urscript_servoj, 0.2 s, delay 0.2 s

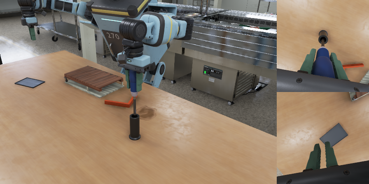R joints 148 73 -107 113 -77 97 -123, 435 -391 252, 0 1 -100, 31 95 1, 12. L joints 126 51 -89 61 -89 99 9, 601 462 228, -1 0 -100, -4 -100 0, 34. Torso joints 389. Base. Camera 1279 960 619, -73 -52 -44, -58 82 0
servoj([2.5908, 1.2700, -1.8743, 1.9646, -1.3507, 1.6955, -2.1460]) # right
rq_move(226) # right
servoj([2.1934, 0.8834, -1.5471, 1.0720, -1.5552, 1.7240, 0.1556]) # left
rq_move(176) # left
set_torso([0.389])
set_base([0.000, 0.000, 0.0000])

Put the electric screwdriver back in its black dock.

servoj([2.5906, 1.2708, -1.8744, 1.9644, -1.3508, 1.6952, -2.1470]) # right
servoj([2.1016, 0.9018, -1.5520, 1.1079, -1.5685, 1.6293, 0.1725]) # left
rq_move(208) # left
set_base([0.000, 0.000, 0.0001])
